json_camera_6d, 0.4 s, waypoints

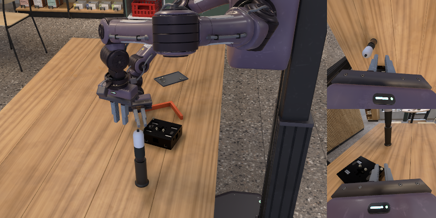R -84 56 1455, 21 82 -53, -98 14 -17, 14. L -131 31 1162, 2 84 54, -90 -22 38, 20. Base. Camera 896, -3 -84 -53
{"right": {"position": [-0.084, 0.056, 1.455], "rotation": [0.071, -0.549, -0.833, -0.975, 0.138, -0.174], "gripper": 0.014}, "left": {"position": [-0.131, 0.031, 1.162], "rotation": [-0.434, 0.494, -0.753, -0.901, -0.215, 0.378], "gripper": 0.020}, "base": [0.000, 0.000, 0.000]}

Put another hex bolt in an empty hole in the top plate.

{"right": {"position": [-0.073, 0.003, 1.469], "rotation": [-0.150, -0.451, -0.880, -0.963, 0.267, 0.028], "gripper": 0.014}, "left": {"position": [-0.131, 0.031, 1.162], "rotation": [-0.434, 0.493, -0.754, -0.901, -0.215, 0.378], "gripper": 0.020}, "base": [0.000, 0.000, 0.000]}
